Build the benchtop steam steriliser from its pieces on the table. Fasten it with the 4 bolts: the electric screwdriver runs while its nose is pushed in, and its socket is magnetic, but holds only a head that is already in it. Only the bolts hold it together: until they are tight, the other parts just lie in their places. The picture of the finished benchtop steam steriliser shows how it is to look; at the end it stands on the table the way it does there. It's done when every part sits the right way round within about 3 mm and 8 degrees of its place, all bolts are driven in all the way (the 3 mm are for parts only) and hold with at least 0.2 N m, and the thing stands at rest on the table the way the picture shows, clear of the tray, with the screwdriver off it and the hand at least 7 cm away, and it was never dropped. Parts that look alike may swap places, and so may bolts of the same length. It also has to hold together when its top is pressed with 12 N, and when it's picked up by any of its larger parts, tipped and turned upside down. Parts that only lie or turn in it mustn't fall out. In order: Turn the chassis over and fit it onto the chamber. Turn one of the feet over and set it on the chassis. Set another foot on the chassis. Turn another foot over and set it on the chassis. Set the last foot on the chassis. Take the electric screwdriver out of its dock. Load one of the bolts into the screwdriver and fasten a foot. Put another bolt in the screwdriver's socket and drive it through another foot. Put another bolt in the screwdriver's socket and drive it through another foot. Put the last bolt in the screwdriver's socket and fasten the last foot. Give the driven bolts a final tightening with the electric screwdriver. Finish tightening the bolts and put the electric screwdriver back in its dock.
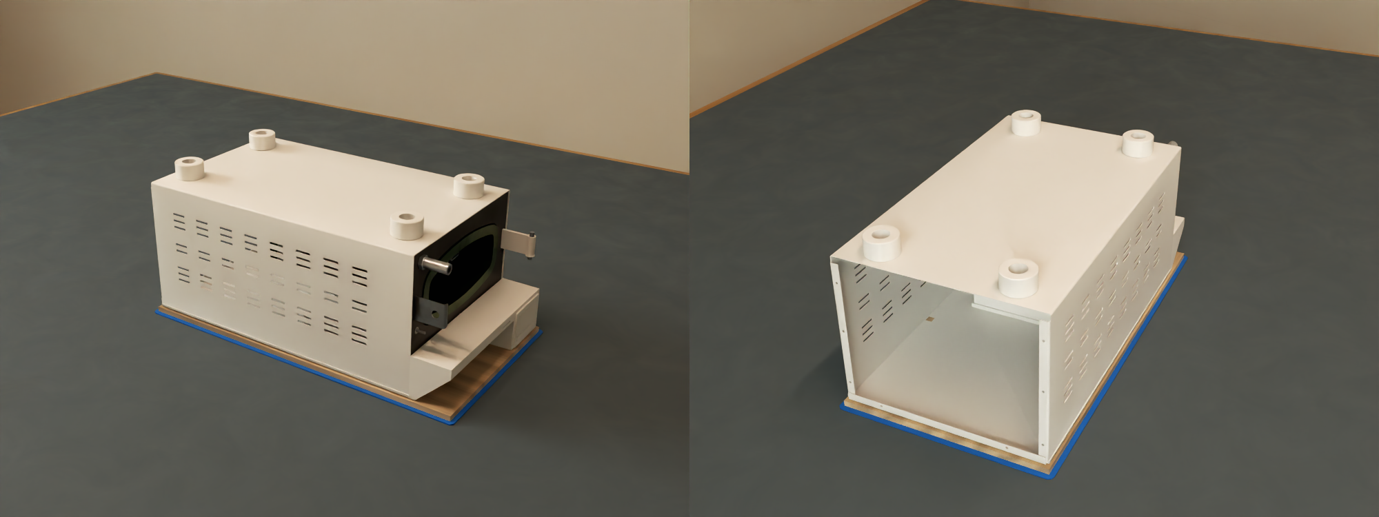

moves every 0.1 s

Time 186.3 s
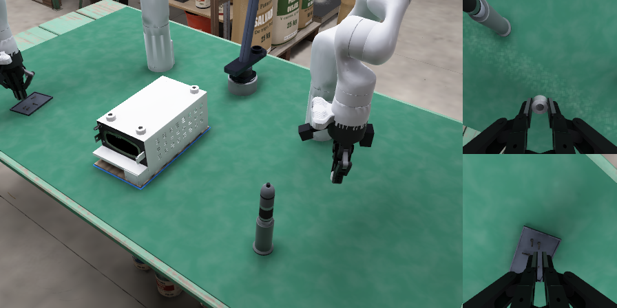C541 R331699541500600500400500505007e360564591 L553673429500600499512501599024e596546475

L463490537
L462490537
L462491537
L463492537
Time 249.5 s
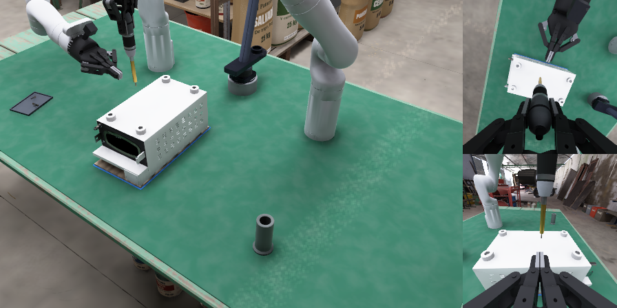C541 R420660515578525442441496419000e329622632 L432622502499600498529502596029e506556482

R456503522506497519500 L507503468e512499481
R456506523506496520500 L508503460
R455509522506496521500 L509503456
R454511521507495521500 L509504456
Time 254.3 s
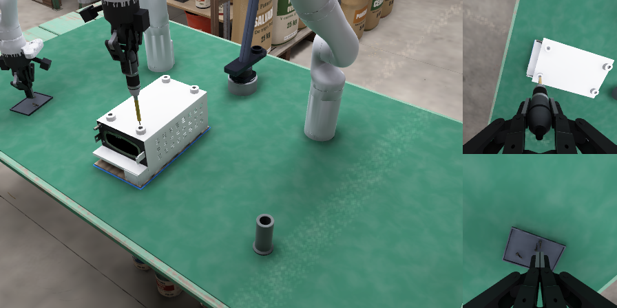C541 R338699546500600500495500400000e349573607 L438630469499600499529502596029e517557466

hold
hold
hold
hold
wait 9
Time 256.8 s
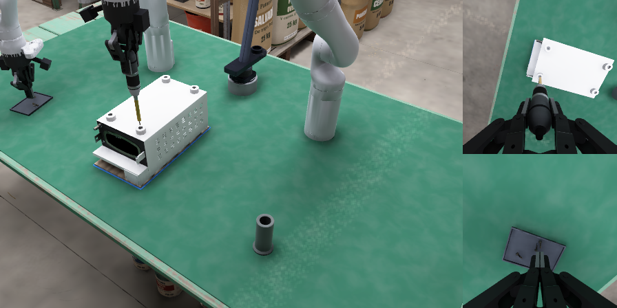C541 R338699546500600500495500400000e349573607 L438630469499600499529502596029e517557466

hold
hold
hold
hold
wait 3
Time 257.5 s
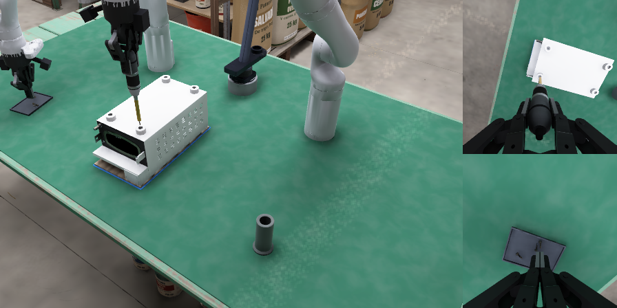C541 R338699546500600500495500400000e349573607 L438630469499600499529502596029e517557466

hold
hold
hold
hold
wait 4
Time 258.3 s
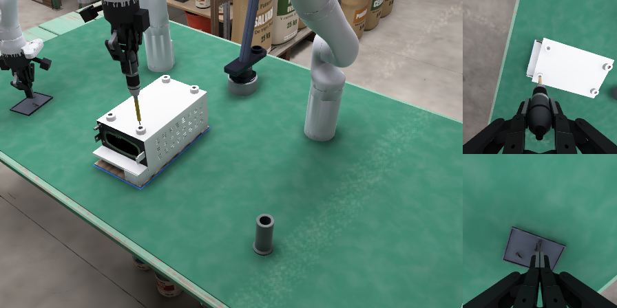C541 R338699546500600500495500400000e349573607 L438630469499600499529502596029e517557466

hold
L500501500
L500503499
L501506499
L501507498
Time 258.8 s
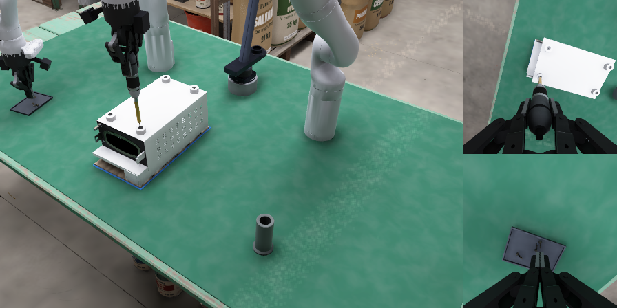C541 R338699546500600500495500400000e349573607 L439632469499600499529502596029e517557466

L500507499e500503495
L499505500
L500505501
L500504500
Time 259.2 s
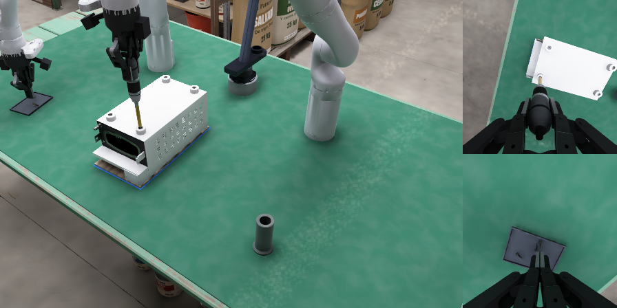C541 R338699546500600500495500400000e349573607 L438635469499600499529502596029e517558464

L500504499
L500502499
L500501500
hold
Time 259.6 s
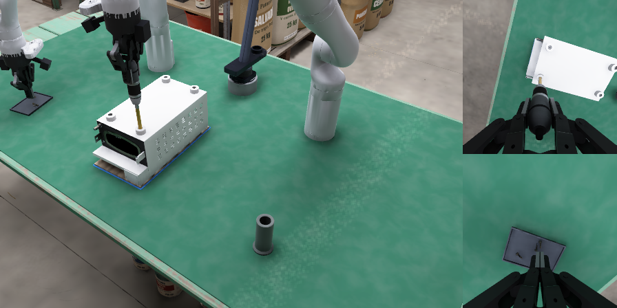C541 R338699546500600500495500400000e349573607 L438636469499600499529502596029e517558464

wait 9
L500500500
L499501501
L499502501
L499501499
L501501497
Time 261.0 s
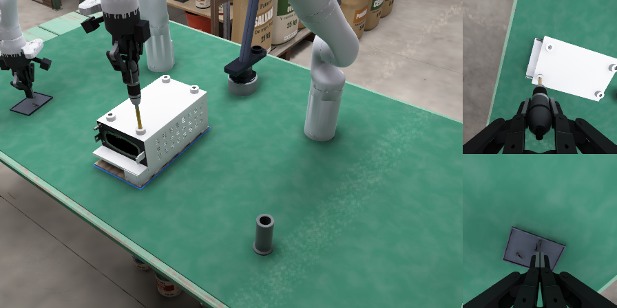C541 R338699546500600500495500400000e349573607 L438636469499600498529502596029e516558464

L503502498
L503502500
L501502502
L499502502
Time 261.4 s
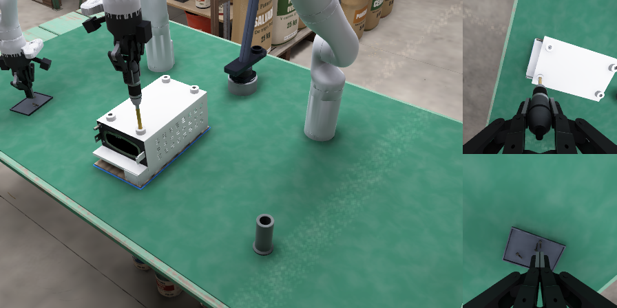C541 R338699546500600500495500400000e349573607 L439636469498600499529502596029e518558464

L498502501
L498502499
L500502498
L502502498
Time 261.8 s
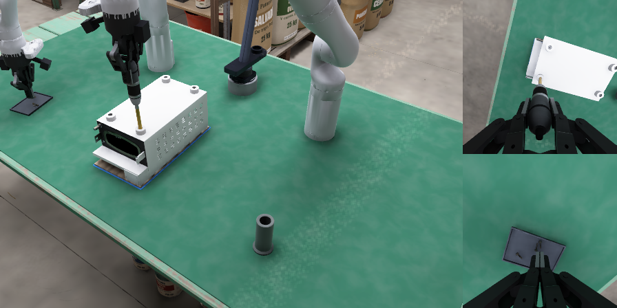C541 R338699546500600500495500400000e349573607 L438637469499600499529501596029e517558464

L503501500
L502502501
L500502502
L499502501
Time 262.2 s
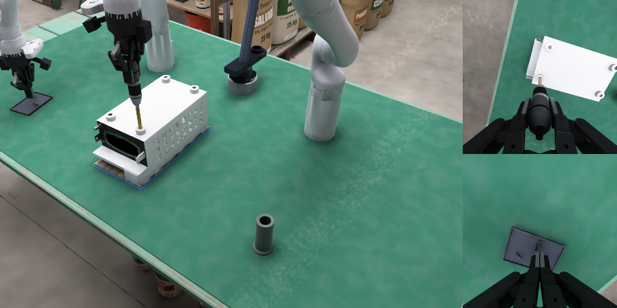C541 R338699546500600500495500400000e349573607 L439636469498600498529502596029e518557464

L499502499
L500502498
L501502498
L502502499
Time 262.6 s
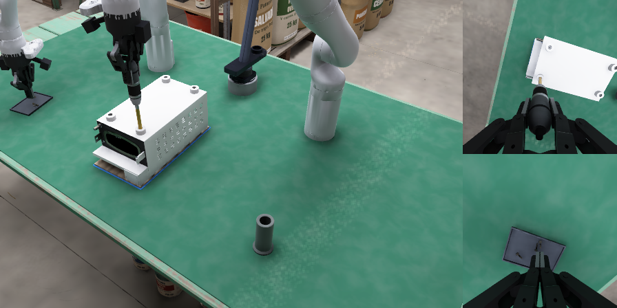C541 R338699546500600500495500400000e349573607 L439637469498600499529501596029e518558464

L501502501
hold
L499502501
L499502500
